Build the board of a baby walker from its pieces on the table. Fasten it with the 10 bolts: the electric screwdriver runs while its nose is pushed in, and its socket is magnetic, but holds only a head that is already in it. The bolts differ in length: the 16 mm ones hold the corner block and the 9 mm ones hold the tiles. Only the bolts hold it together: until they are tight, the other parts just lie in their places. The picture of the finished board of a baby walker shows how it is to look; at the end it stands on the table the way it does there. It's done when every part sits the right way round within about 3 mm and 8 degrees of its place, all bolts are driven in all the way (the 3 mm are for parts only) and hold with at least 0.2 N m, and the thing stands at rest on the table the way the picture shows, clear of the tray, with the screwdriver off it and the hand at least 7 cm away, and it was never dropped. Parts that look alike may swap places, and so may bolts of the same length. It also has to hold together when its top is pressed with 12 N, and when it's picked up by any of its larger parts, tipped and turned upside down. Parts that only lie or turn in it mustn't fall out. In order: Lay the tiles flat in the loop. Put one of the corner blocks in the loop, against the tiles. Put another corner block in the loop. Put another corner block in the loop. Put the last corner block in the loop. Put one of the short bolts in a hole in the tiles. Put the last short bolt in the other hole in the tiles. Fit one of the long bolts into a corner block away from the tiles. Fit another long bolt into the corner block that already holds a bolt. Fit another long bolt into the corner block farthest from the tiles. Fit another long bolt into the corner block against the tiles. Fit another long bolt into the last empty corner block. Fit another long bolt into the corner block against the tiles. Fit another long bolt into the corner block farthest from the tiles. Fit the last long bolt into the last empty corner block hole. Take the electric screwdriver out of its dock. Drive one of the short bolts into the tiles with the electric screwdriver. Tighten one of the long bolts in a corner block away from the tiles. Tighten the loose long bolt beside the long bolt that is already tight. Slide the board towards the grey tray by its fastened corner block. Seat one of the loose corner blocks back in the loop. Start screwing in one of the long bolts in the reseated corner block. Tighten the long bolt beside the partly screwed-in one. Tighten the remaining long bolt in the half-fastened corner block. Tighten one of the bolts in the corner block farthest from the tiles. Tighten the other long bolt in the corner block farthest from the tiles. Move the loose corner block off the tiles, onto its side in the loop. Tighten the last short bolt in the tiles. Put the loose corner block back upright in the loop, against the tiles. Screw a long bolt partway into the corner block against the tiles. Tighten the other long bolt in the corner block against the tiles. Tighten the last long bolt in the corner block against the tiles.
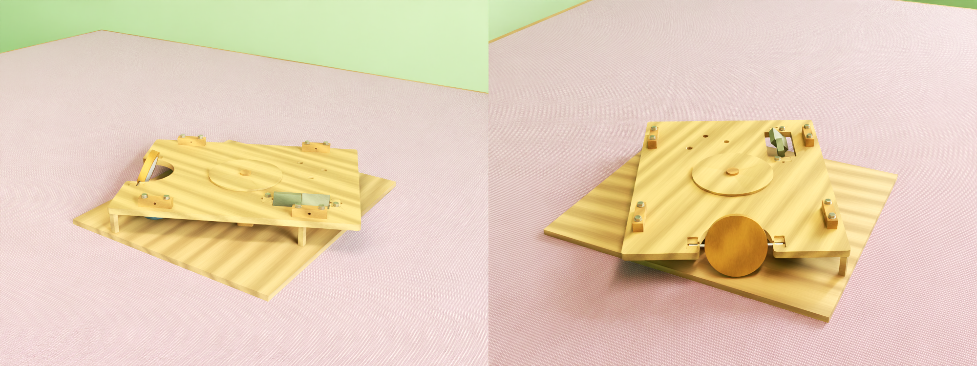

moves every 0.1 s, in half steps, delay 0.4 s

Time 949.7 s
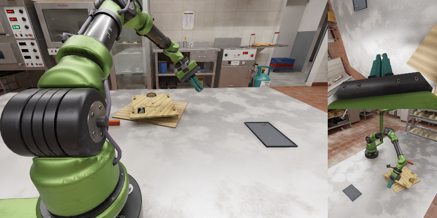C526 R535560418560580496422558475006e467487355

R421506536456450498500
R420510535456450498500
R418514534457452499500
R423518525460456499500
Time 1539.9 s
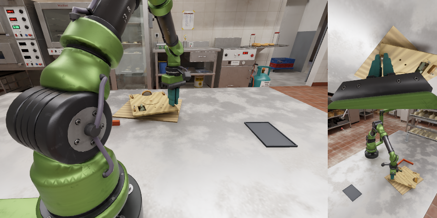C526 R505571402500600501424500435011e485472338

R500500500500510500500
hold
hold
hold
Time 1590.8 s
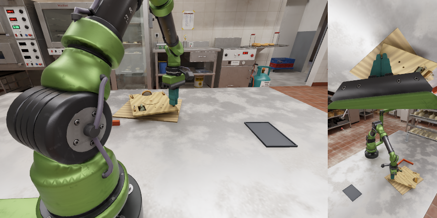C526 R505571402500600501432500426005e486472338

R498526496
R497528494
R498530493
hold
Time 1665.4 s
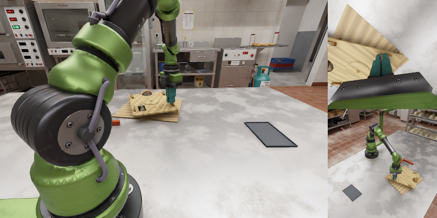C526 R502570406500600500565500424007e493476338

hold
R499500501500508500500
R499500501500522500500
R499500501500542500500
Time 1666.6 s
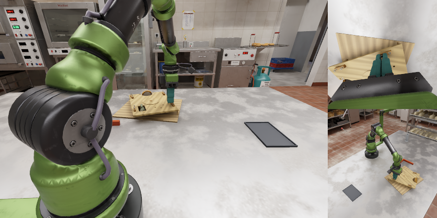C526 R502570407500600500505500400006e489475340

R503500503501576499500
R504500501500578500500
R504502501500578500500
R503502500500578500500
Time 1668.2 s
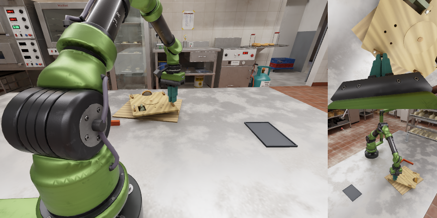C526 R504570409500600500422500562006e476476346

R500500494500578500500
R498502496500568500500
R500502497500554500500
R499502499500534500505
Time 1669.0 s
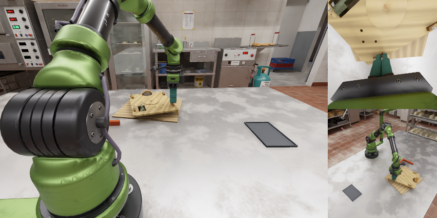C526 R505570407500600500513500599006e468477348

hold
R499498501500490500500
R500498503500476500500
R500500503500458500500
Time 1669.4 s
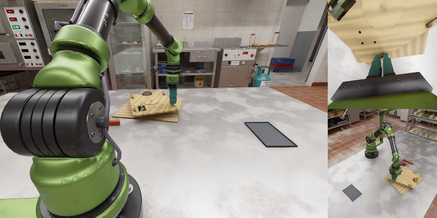C526 R505571407500600500517500599011e468477348

R500500503500438500500
R502500504500426500500
R500500506500422500500
R499500504500422500500
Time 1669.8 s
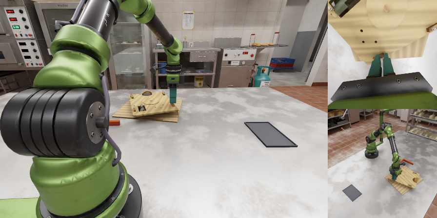C526 R505570407500600500505500600011e468477348

R497500503500422500500
R497500503500422500500
R497500503499422499500
R499500501499424499500
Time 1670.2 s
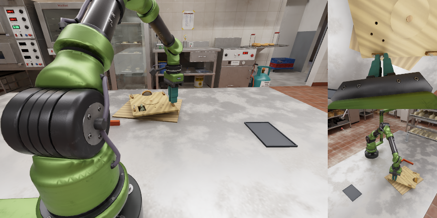C526 R505570408500600500459500591011e472477347

R496498502500424500500
R496498502500422500500
R496500502500422500500
R497500500500422500500
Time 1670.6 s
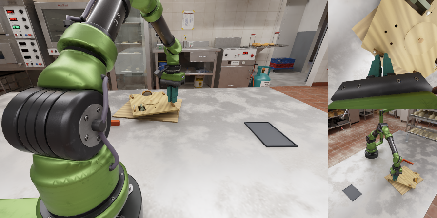C526 R504571409501600500412501548011e476476346

R499500499500424500500
R497500497500424500500
R496500499500422500500
R497500497500422500500
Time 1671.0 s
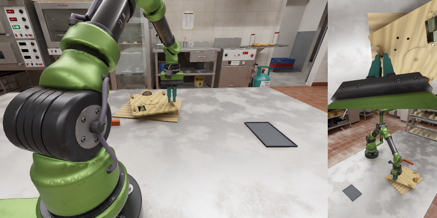C526 R503570409501600500400501493011e480476345

R497500497499422499500
R497500497499422499500
R498500496500424500500
R498500496500424500500
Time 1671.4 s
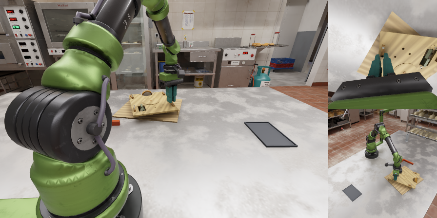C526 R503570409500600501420501440011e483475343

R499500499500422500500
R500500497500422500500
R501500496500422500500
R501500496500422500500
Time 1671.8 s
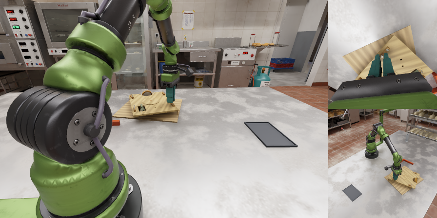C526 R502570408500600500465500406011e486475341

R501502496499424499500
R503502497499432499500
R501500499500446500500
R501498499500466500500
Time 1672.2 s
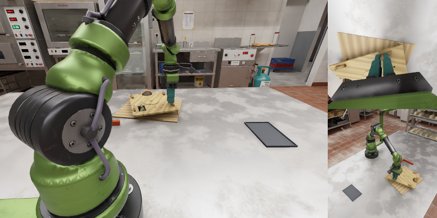C526 R502570407500600501522500402011e490475340

R501498499500486500500
hold
hold
R500500500500500500500
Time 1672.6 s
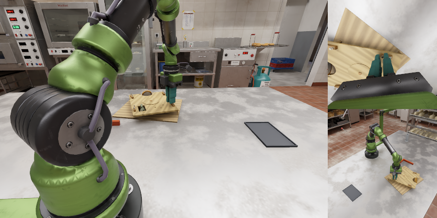C526 R502570407500600500562500422011e493476339

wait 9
R500500500500500500497
hold
R500500500500500500508
hold
R499500501500500500497
hold
R500500500500500500497
hold
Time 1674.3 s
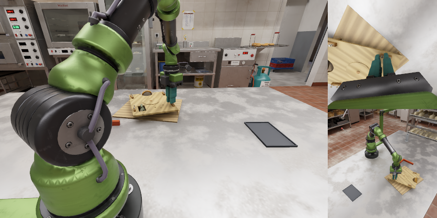C526 R502570406500600500565500424007e493476338

R500500500500502500500
R497500500500516500500
R496500502501534501500
R496500502501554501500
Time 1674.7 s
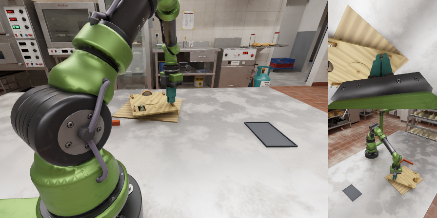C526 R502570407501600500565500424006e493476339

R496500504500568500500
R496500504499576501500
R496500504500578503500
R497500506501578501500
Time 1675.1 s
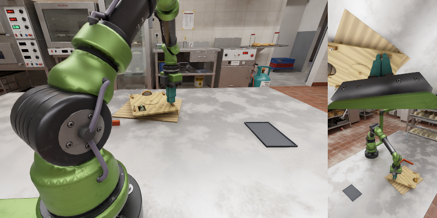C526 R502570407501600500555500417006e492476339

R497502506500578500500
R497502506500578500500
R499500504501578501500
R499500504501578501500
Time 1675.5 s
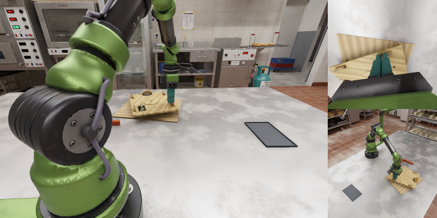C526 R502570407500600500506500400006e489475340

R499500504501580501500
R500500506501580501500
R500500506501578501500
R502500504500578500500
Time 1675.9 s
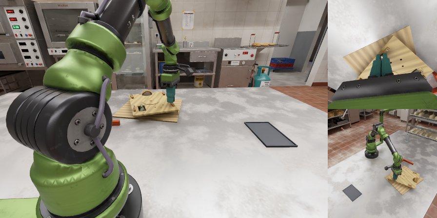C526 R502570408501600500451500413006e486475342

R503500503500578500500
R504500501503578500500
R504500501503578500500
R504500501500578500500
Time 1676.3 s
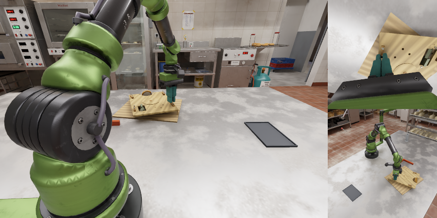C526 R503570409500600500411500454006e482476343

R504500501500576500500
R506500500501576499500
R506500500501578499500
R507500498500578500500
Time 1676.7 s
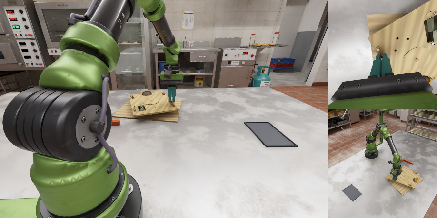C526 R503570409500600500401500510006e479476345

R507500498501578499500
R507500498501578499500
R506500497501578499500
R506500497501578499500
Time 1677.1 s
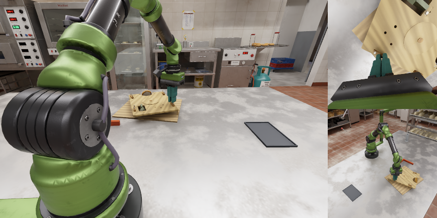C526 R504570408500600500422500562006e475476346

R504500496500574500500
R504500496500562500500
R504500496499546499505
R503500497500524497500
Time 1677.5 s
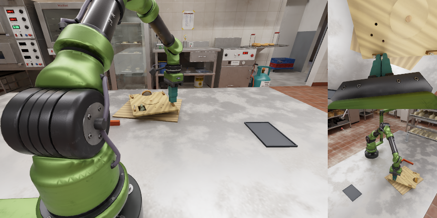C526 R504570408500600500468500595006e472477347

hold
R504500498
R500500500500496500500
R500500500500484500500
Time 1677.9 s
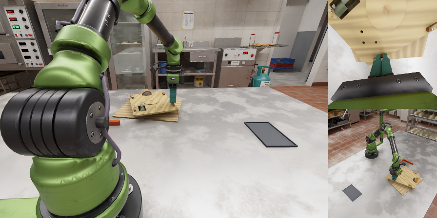C526 R504570408499600500513500599006e468478348

R500502500500468500500
R500502503500446500500
R502500504499430499500
R499498504499424499500
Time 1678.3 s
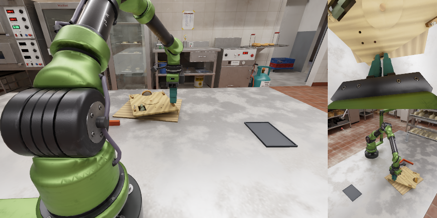C526 R505570407501600500516500599011e468477348

R497498503500422500500
R497500503500422500500
R497502503500422500500
R497500503499422501500
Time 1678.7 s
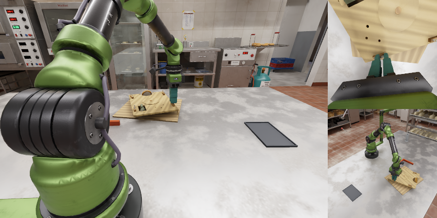C526 R505570408501600500480500598011e471477348

R496498502499424501500
R496500502500424500500
R497500503501422499500
R496500502500422500500
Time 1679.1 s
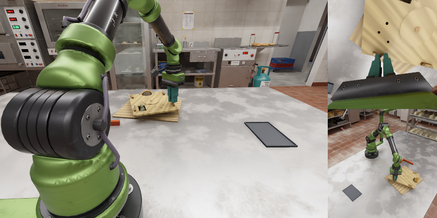C526 R504571408501600500430500571011e475476346

R494500500499422499500
R496500499500422500500
R496500499500424500500
R497500497500424500500
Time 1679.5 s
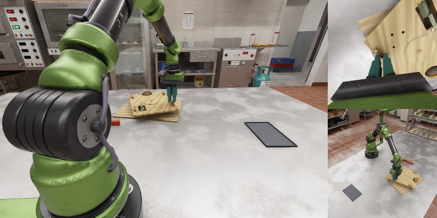C526 R504570409500600500402500522011e478476345

R497500497500422500500
R497500497500422500500
R497500497499422499500
R498500496499422499500
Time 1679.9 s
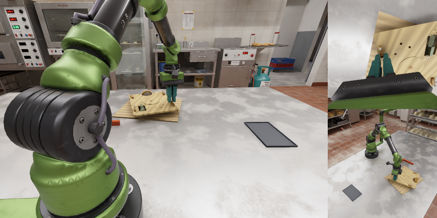C526 R503570409500600500404500472011e482476344

R498500496500424500500
R500500497500424500500
R500500497500422500500
R498500496500422500500
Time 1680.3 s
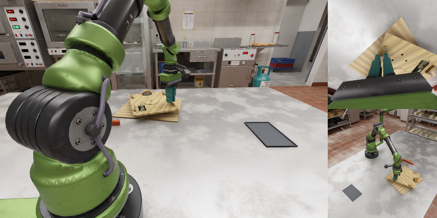C526 R502570408500600500435500424011e485475342

R498500496500422500500
R500500497500422500500
R501500496500426500500
R501500499500440500500
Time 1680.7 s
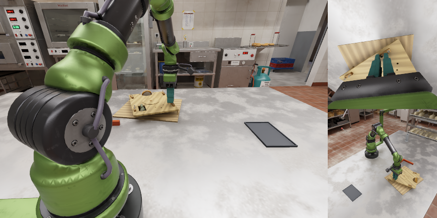C526 R502570408501600500493500400011e489475340

R501500499500456500500
R501500499499476499500
hold
hold
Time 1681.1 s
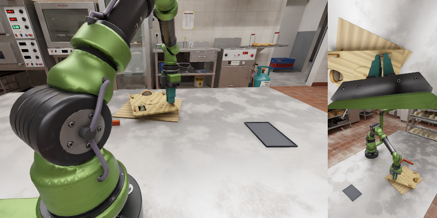C526 R502570407500600501548500412011e492476339

hold
hold
hold
hold
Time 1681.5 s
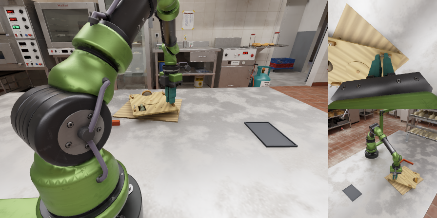C526 R502570407501600500565500424011e493476338

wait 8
R501500501
R501500501500500500497
R501500501500500500508
hold
hold
R500500500500500500497
R500500500500500500497
hold
hold
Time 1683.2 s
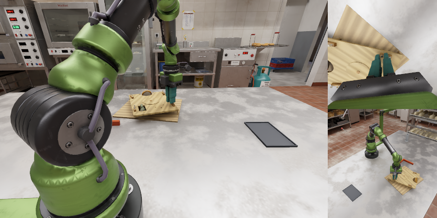C526 R502570407501600500565500424007e493476339

hold
hold
R500500500501508501500
R500500500501522501500
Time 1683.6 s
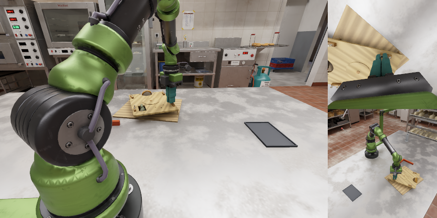C526 R502570407501600500565500424006e493476339

R499502501500542500500
R499502501500562500500
R499502501500574500500
R500502503500578500500
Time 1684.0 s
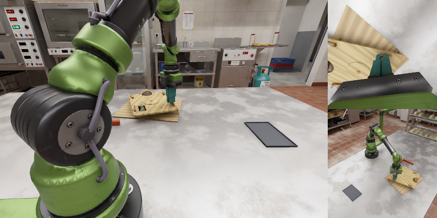C526 R502570407500600500563500422006e493476339

R500502503499578501500
R500500503499578501500
R500500503500578500500
R500500503500578500500
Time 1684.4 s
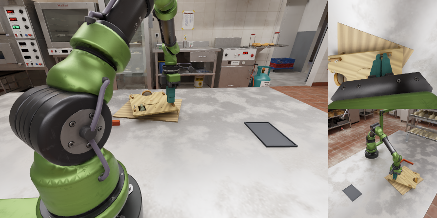C526 R502570407500600501527501404006e491475339

R500500503500578500500
R501500501500578500500
R501500501500578500500
R503502503500578500500
